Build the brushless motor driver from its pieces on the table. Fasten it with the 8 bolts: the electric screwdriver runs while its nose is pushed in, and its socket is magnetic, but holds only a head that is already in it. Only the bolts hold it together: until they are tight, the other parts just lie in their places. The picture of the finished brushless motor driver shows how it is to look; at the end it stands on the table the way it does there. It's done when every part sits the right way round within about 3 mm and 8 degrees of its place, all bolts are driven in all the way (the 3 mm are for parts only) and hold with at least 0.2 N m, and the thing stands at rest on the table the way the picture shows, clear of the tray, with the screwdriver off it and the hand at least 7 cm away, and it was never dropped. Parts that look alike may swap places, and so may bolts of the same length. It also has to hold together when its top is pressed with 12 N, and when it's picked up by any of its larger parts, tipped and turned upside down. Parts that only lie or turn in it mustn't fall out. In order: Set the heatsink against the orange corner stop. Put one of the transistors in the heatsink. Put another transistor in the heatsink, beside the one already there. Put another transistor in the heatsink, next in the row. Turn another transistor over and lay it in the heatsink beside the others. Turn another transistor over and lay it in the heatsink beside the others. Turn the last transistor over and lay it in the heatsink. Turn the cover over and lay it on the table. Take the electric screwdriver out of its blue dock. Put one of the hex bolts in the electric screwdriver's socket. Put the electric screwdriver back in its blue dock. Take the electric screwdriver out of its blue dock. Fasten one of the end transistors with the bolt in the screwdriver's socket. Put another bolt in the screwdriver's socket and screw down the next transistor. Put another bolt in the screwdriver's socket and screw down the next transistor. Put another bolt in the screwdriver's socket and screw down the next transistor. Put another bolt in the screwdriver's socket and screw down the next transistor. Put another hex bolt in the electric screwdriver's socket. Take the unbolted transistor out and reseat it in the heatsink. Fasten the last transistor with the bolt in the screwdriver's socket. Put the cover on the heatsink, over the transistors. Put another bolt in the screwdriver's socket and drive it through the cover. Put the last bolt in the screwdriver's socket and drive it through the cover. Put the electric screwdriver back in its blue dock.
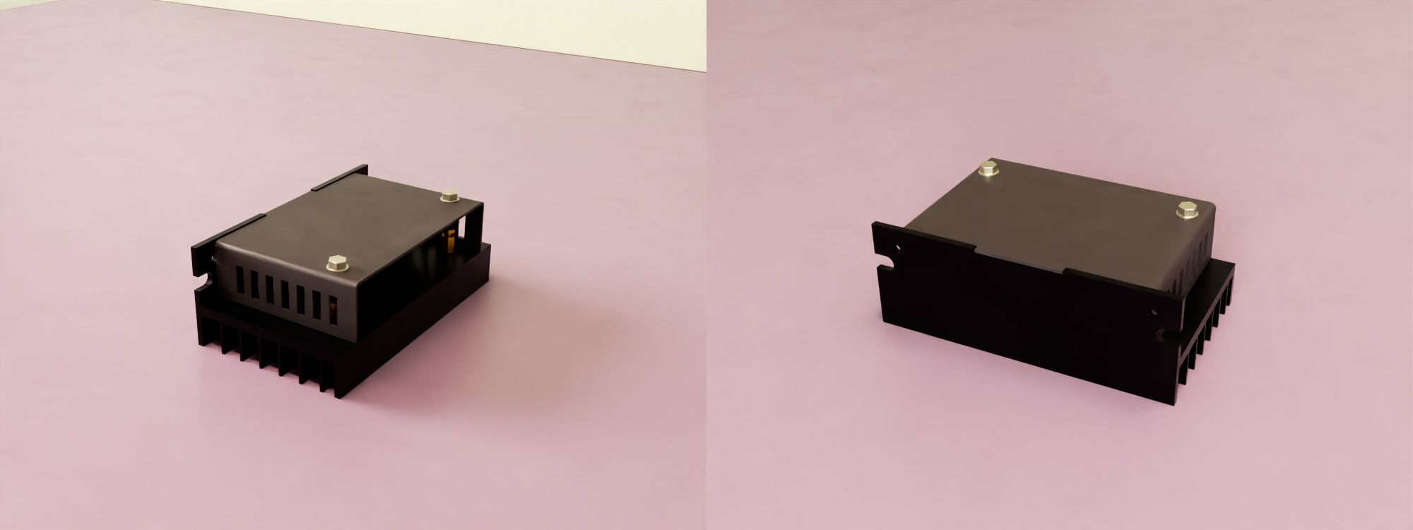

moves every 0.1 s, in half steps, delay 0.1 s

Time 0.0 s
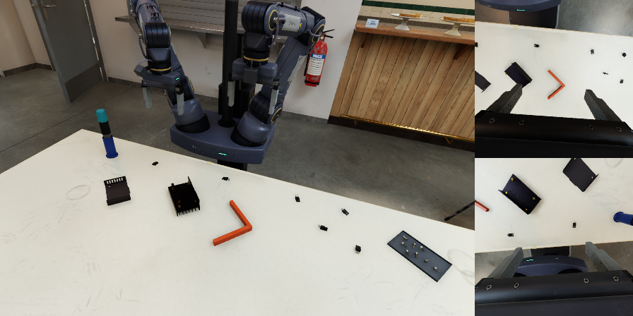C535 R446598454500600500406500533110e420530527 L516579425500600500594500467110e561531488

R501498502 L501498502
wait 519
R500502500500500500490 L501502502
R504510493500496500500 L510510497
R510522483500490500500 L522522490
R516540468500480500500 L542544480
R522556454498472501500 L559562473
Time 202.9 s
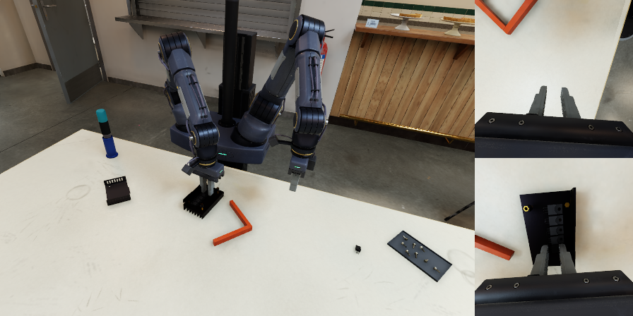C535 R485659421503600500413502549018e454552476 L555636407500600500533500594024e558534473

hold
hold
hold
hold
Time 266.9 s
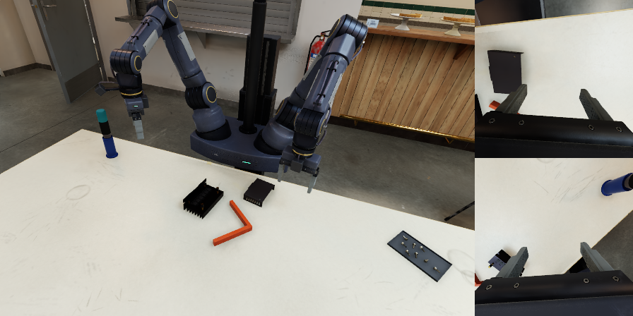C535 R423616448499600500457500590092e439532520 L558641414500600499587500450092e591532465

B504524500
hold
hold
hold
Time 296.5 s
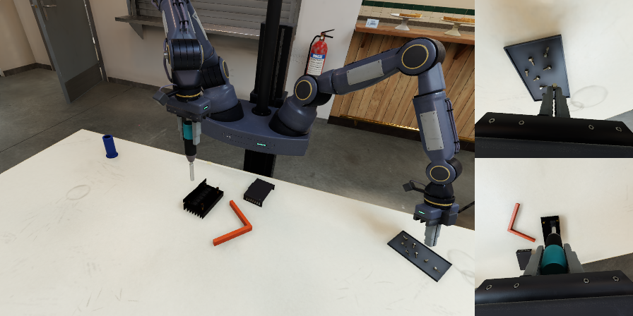C535 R474598408500600500413500550033e452512479 L654655371510594468595500530003e626537431

L437488512509492516500
L411490517513488523500
L389490521516488527500
L384490524518488528500
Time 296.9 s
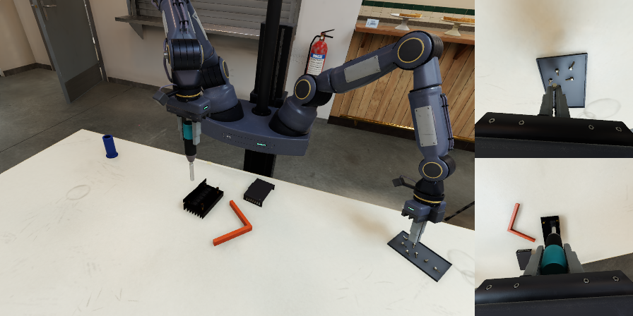C535 R474598408500600500413500550033e452512479 L640653373500597474593510536003e622534431

L383494527520486528500
L385496526520486528500
L387492526522486527500
L384490524522486527500
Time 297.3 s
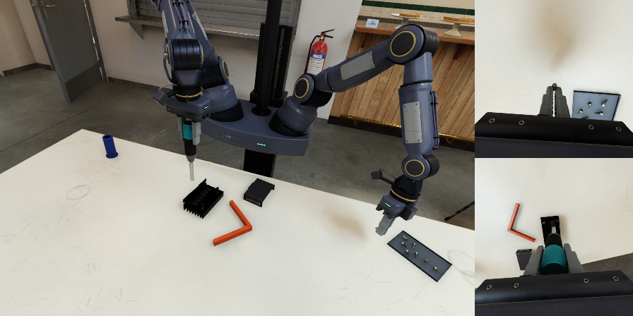C535 R474598408500600500413500550033e452512479 L616652378482598487585522548003e616530429

L386494524522488525500
L386496524524488525500
L382496525525488524500
L380492525525488522500
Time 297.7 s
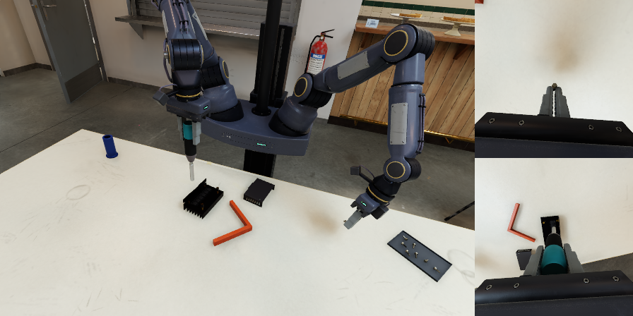C535 R474598408500600500413500550033e452512479 L592651383466594501576527560003e611530426

L380492525525488522500
L384490524527488522500
L384488522527488522500
L389488521526488520500
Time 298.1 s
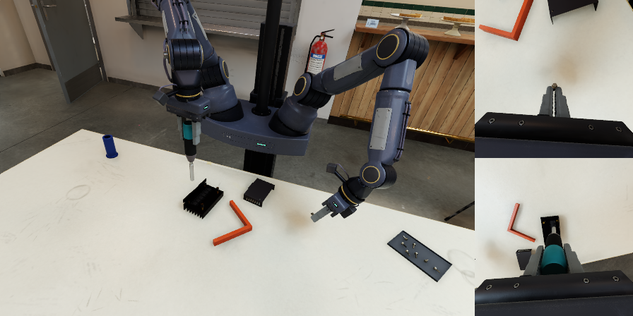C535 R474598408500600500413500550033e452512479 L570650387453587513567526570003e605533421

L390490523529490521500
L393492524528490519500
L391490525530490519500
L388488523530492519500
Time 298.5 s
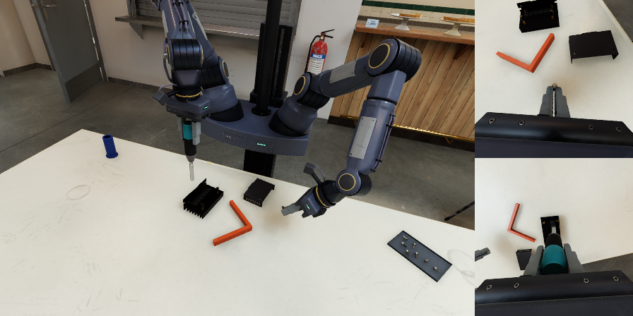C535 R474598408500600500413500550033e452512479 L547649391440576526558519579003e599538415

L386490524530494519500
R504498501 L389492525530492517500
R518498499 L392492528531494514500
R540498495 L404490529526496511500
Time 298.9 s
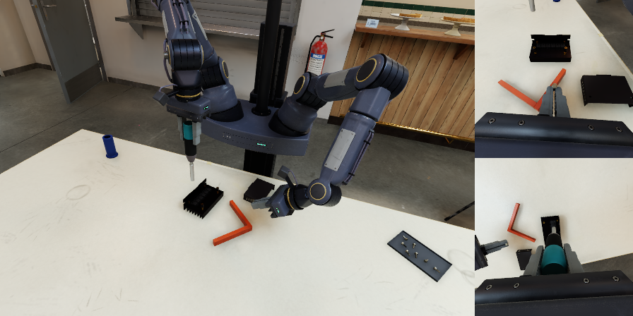C535 R475599408500600500413500550033e453512479 L520647397429558539551506586003e592546408

R568500489 L419492531
R585500486 L434494531503498503500
R594500486 L455496525
R586498488 L473498516
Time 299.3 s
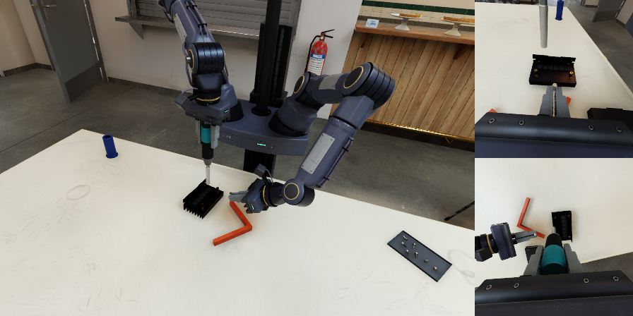C535 R487599406500600500413500550033e458513474 L505646402426552543550500586003e584551405

R566498492 L488498508
R540498495 L495498504
R516498498 L499498502
hold
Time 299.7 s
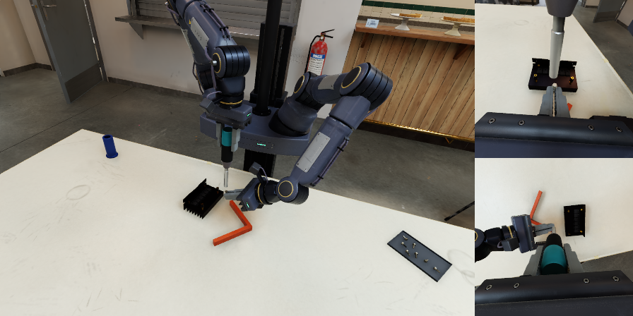C535 R501599403500600500413500550033e465515468 L502645404426552543550500587003e583551404

hold
R499496504
hold
hold
hold
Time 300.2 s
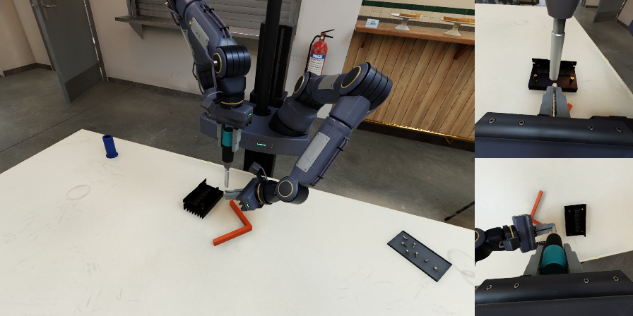C535 R501599403500600500413500550033e465515468 L502645404426552543550500587003e583551404

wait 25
R499498502
R499504504
R498512507
R498518507
R498520507
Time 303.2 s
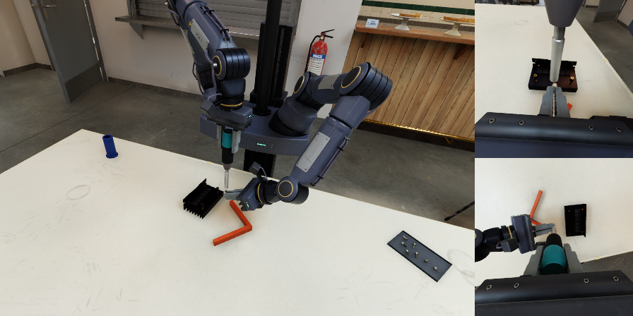C535 R501601404500600500413500550033e465515468 L502645404426552543550500587003e583551404

R500514506
R499506504 L501498502
R499502502
hold
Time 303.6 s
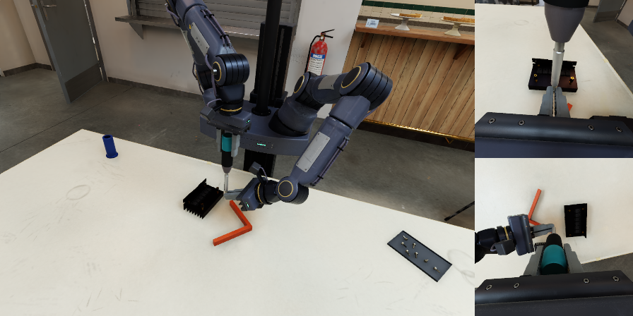C535 R501604404500600500413500550033e465515467 L502645404426552543550500587003e583551404

R501500504
hold
hold
R501498502500498500500
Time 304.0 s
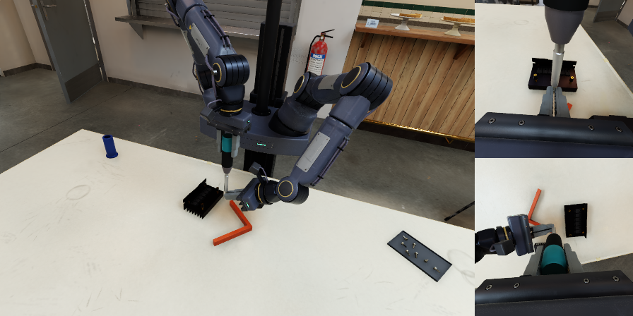C535 R501605404500600500413500550033e465515467 L502645404426552543550500587003e583551404

R500498500500490500500
R500498500500482500500
R501500502500480500500
R501500504500480500500
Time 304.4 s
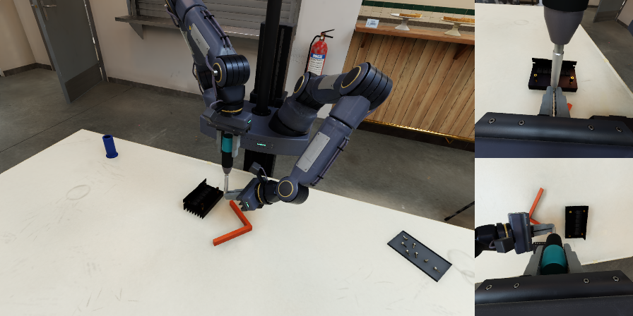C535 R501605404500600500409500542033e465516467 L502645404426552543550500587003e583551404

R502500506500480500500
R500500506500480500500
R497500505500478500500
R497500503500478500500
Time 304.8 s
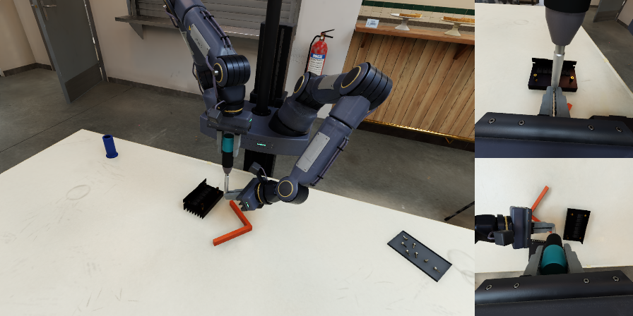C535 R501605404500600500404500529033e464516467 L502646404426552543550500587003e582551404

R497500503500476500500
R498500501500474500500
R501500502501474502500
R501498502501474502500
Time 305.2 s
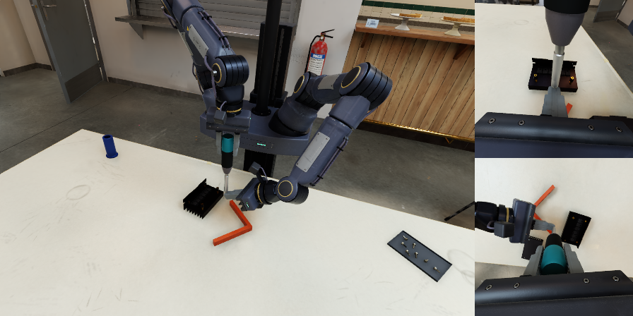C535 R501605404501600500401501511033e462517466 L502645404426552543550500587000e582551404

R501498502500474500500e488508493
R501498502499474498500
R499498502500474500500
R501498502500474500500
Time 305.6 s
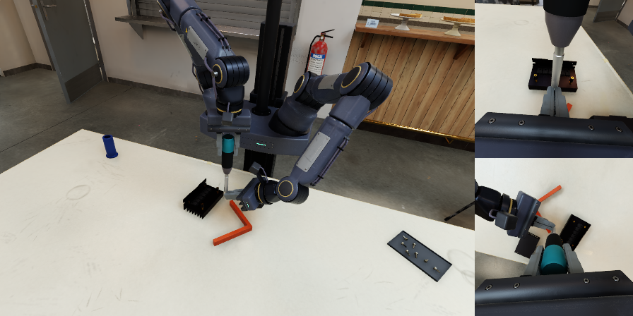C535 R501606404500600500400500492033e460518465 L502645404426552543550500587001e583551404

R501496502500474500500
R501496502500474500500
R501496504499474498500
R501498504499474498500
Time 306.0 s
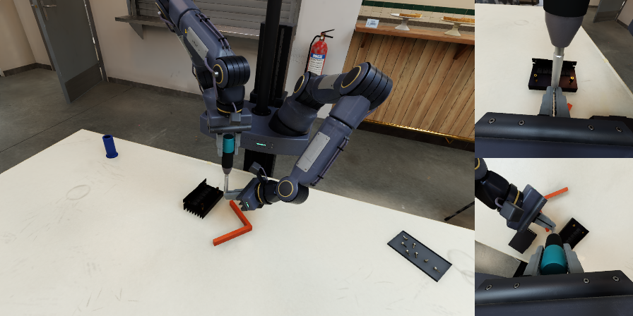C535 R501605404500600500404500473033e459519465 L502645404426552543550500587003e583551404

R501498504500472500500
R501496502500472500500
R501496502499474498500
R499496502499474498500
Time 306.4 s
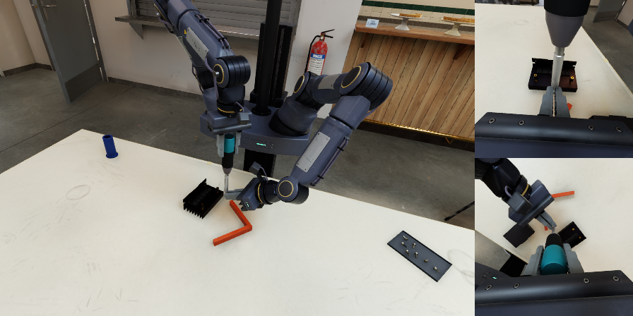C535 R501605404500600500411500455033e458519464 L502645404426552543550500587003e583551404

R499496504500474500500
R501496502500474500500
R501498502500474500500
R499498502500474500500
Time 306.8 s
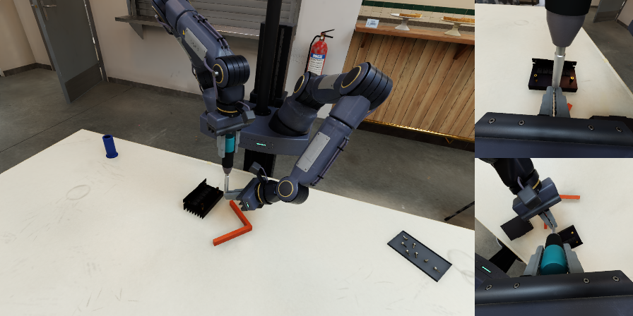C535 R501605404501600500420501440033e457520464 L502645404426552543550500587003e583551404

R499498502500474500500
R499498502500478500500
R501500502
R501500502500496500500
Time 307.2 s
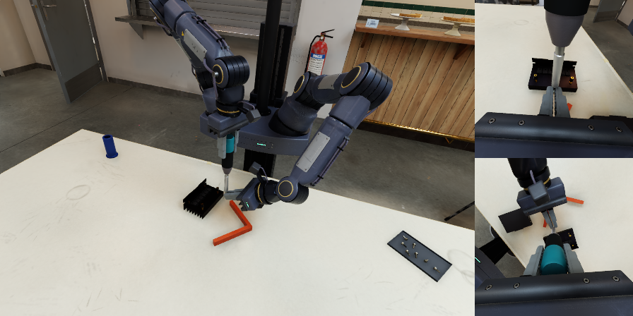C535 R501605404501600501433501426033e456521463 L502645404426552543550500587003e583551404

hold
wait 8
L499498502500500500514
L499498502500500500508
hold
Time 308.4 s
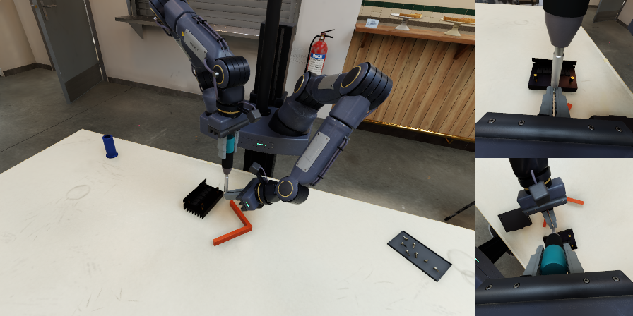C535 R501606404500600500433500426033e456521463 L502645404426552543550500587003e582551404

hold
hold
hold
hold
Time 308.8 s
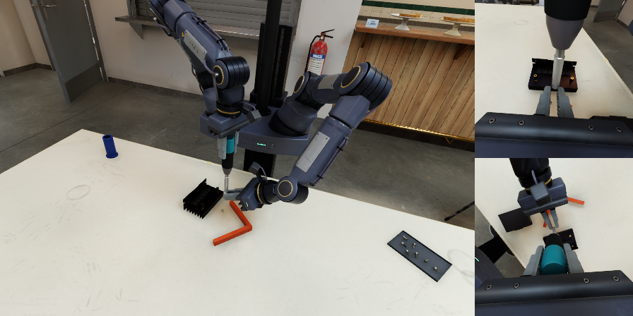C535 R501606404501600501433501426033e456522463 L502645404426552543550500587011e582551404

hold
R499496502
R497492503
R495486504498502501500
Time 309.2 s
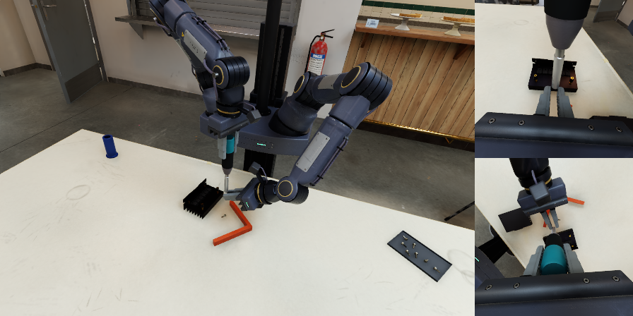C535 R501606404501600501433501426033e456522463 L502645404426552543550500587011e582551404

R485482504498518501500
R473484508500538500500 L499498502
R461492509500556500500 L489498505
R453498509500566500500e485492521 L476498511497500497500
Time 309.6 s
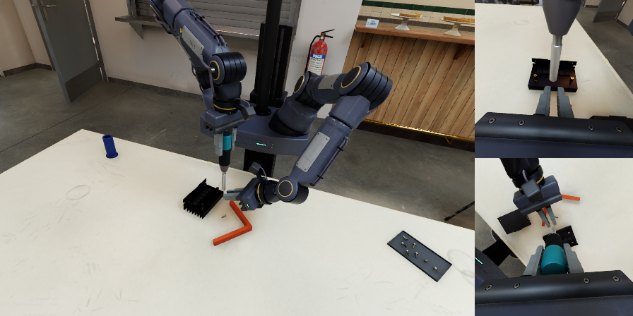C535 R498603405500600500424500435033e455520466 L502645404426552543550500587011e582551404

R448500508500570500500 L457496518496498495500
R448500508500572500500 L442494523496498493500
R451500510500572500500 L438502524496498493500
R453500511500570500500 L446516523496500493500
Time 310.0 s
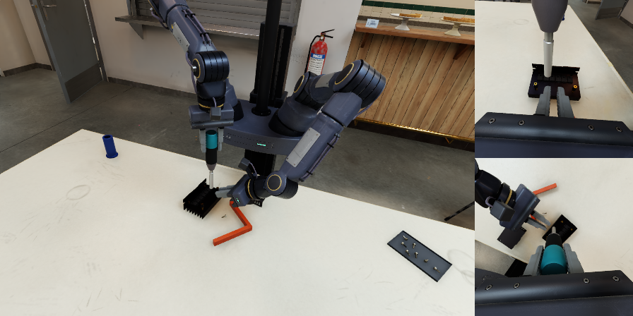C535 R488604406500600500402500479033e453517471 L494645407427555541549500587011e577549405

R453500511500570500500 L464534519
R453504509500570500500 L475548513
R458518508500560500500 L486548508
R469534509500546500500 L491540507
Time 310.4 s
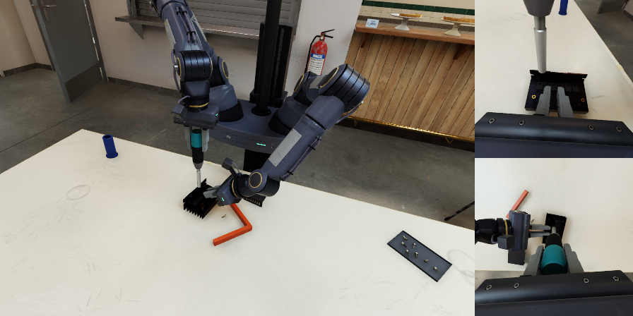C535 R478605408501600500404501529033e452515475 L485651411429558540549500587011e569554403

R483548507501526502500 L497526503
R493554504501510502500 L501518502
R499544502 L502510501
R501528502 L501506502
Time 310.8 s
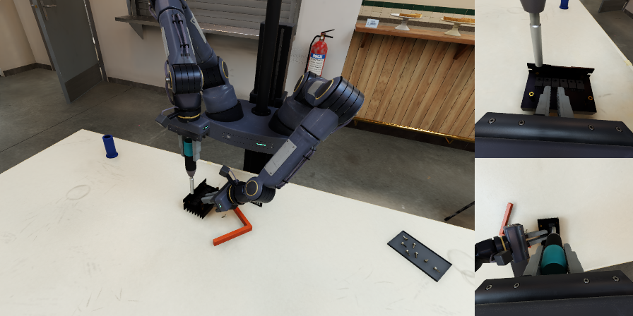C535 R473615409500600500413500550033e452516473 L484658411429558540549500587011e568560402

R501512502 L501502502
hold
hold
hold
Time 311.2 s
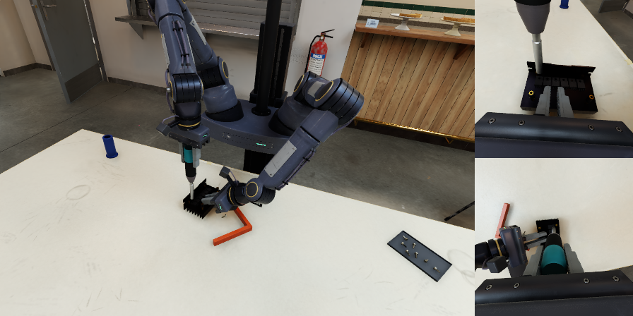C535 R473619409500600500413500550033e452517471 L484658411429557540549500587011e568560402

hold
hold
hold
hold
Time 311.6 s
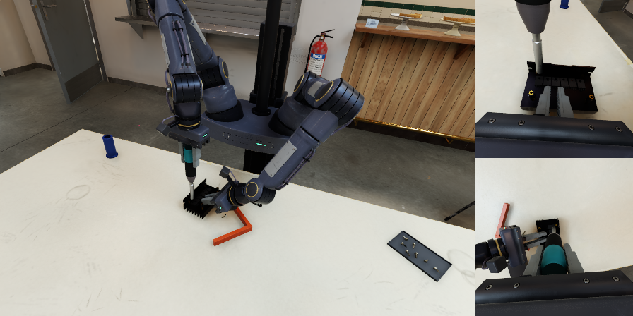C535 R473619409500600500413500550033e452517471 L484658411429557540549500587011e568560401

hold
hold
hold
hold
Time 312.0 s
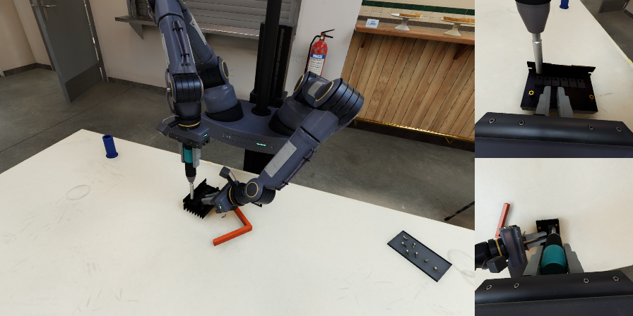C535 R473619409500600500413500550033e452517471 L484658411429557540549500587011e568560401

hold
hold
hold
hold
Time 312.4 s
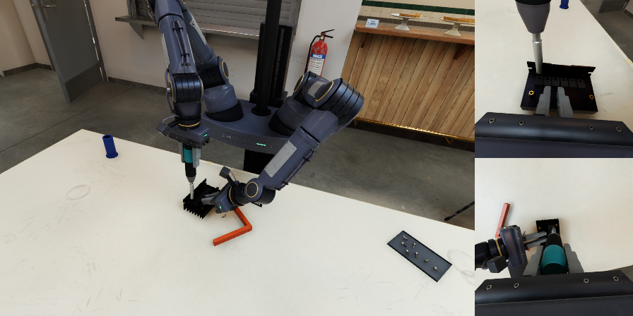C535 R473619409500600500413500550033e452517471 L484658411429557540549500587011e568560401

hold
hold
hold
hold
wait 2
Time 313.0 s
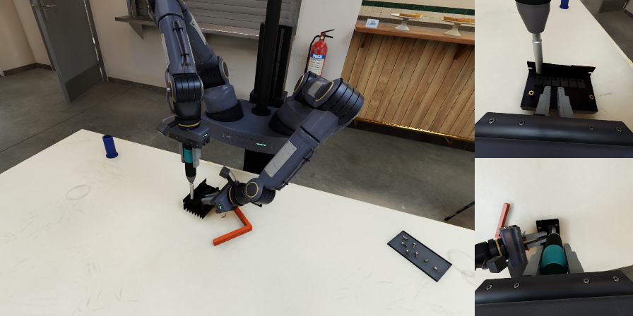C535 R473619409500600500413500550033e452517471 L484658411429557540549500587011e568560401

hold
hold
hold
hold
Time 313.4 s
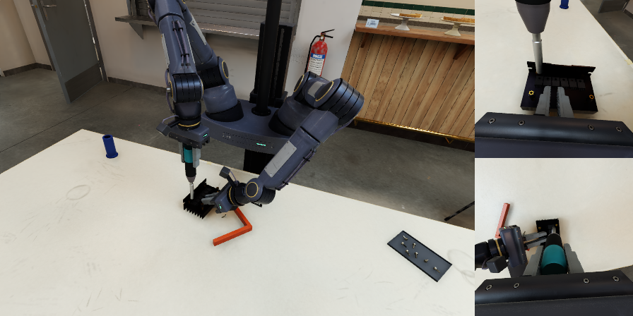C535 R473619409500600500413500550033e452517471 L484658411429557540549500587011e568560401

hold
hold
hold
hold
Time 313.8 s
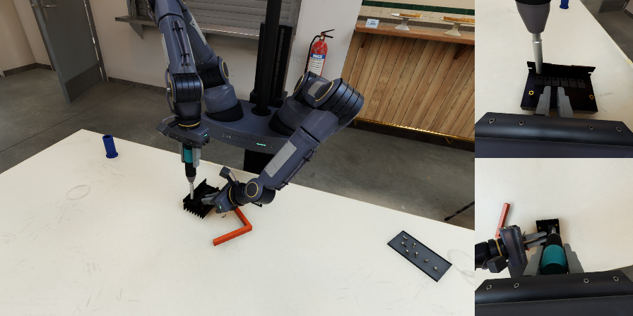C535 R473619409500600500413500550033e452517471 L484658411429557540549500587011e568560401

hold
hold
hold
hold
hold
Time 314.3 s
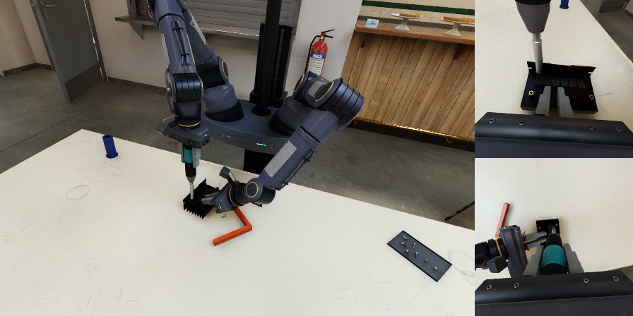C535 R473619409500600500413500550033e452517471 L484658411429557540549500587011e568560401

hold
hold
hold
hold
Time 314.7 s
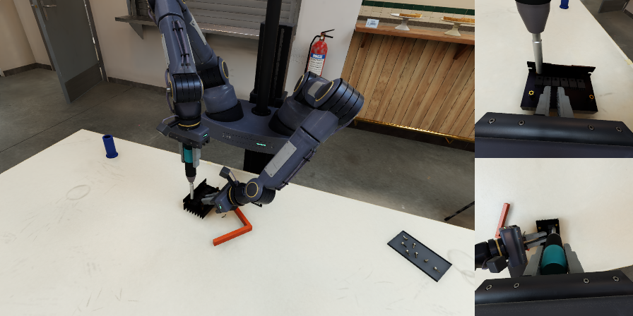C535 R473619409500600500413500550033e452517471 L484658411429557540549500587011e568560401

hold
hold
hold
hold
hold
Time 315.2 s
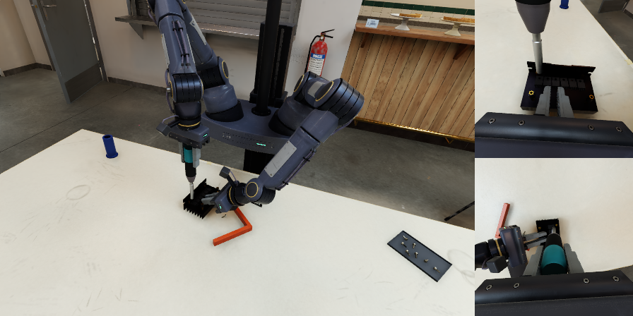C535 R473619409500600500413500550033e452517471 L484658411429557540549500587011e568560401

hold
hold
hold
hold
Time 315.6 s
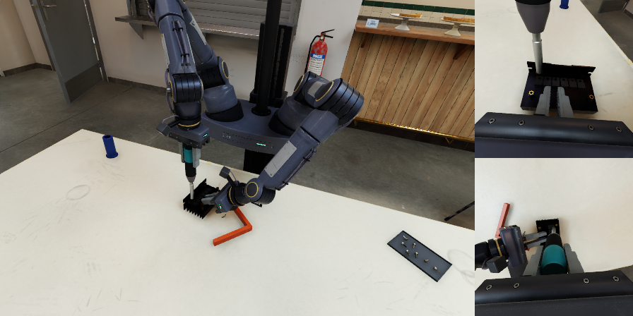C535 R473619409500600500413500550033e452517471 L484658411429557540549500587011e568560401

hold
hold
hold
hold
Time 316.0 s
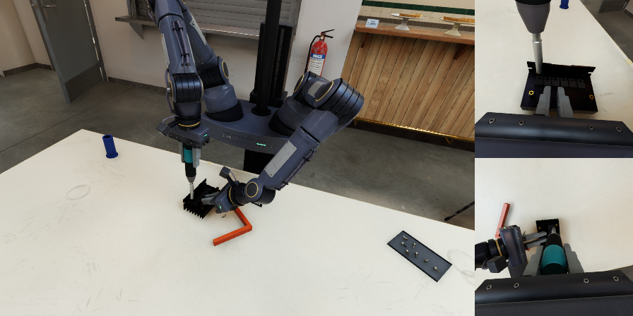C535 R473619409500600500413500550033e452517471 L484658411429557540549500587011e568560401

hold
hold
hold
hold
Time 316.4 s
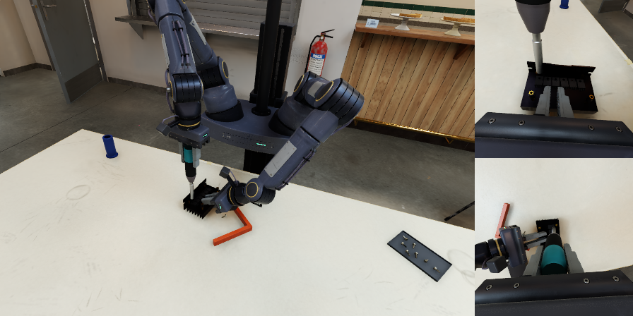C535 R473619409500600500413500550033e452517471 L484658411429557540549500587011e568560401

hold
hold
hold
hold
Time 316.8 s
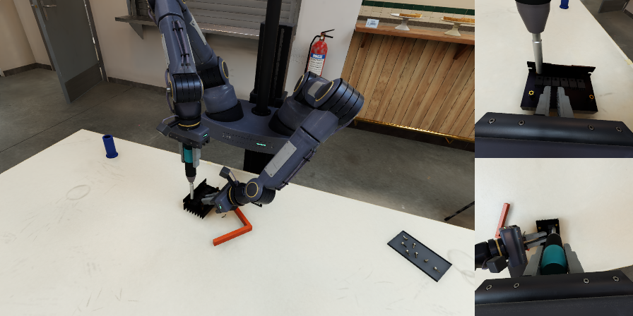C535 R473619409500600500413500550033e452517471 L484658411429557540549500587011e568560401

hold
hold
hold
hold
hold
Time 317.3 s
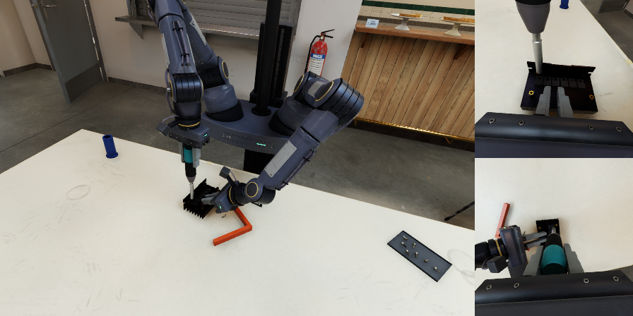C535 R473619409500600500413500550033e452517471 L484658411429557540549500587011e568560401

hold
hold
hold
hold
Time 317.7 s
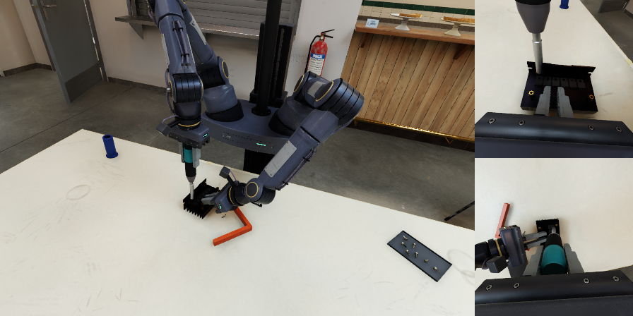C535 R473619409500600500413500550033e452517471 L484658411429557540549500587011e568560401

hold
hold
hold
hold
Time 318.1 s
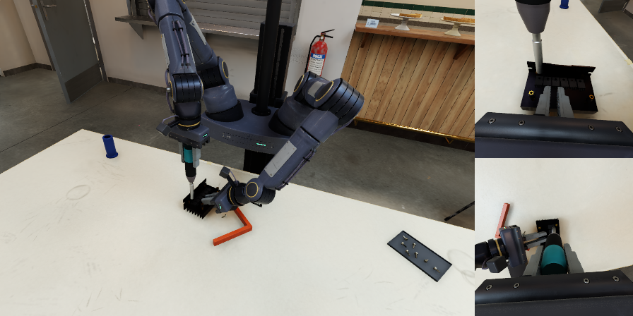C535 R473619409500600500413500550033e452517471 L484658411429557540549500587011e568560401

hold
hold
hold
hold
hold
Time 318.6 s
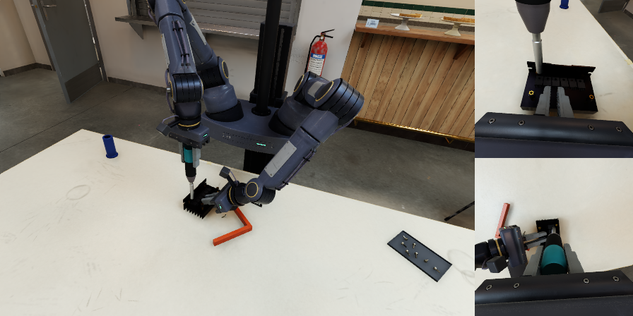C535 R473619409500600500413500550033e452517471 L484658411429557540549500587011e568560401

hold
hold
hold
hold
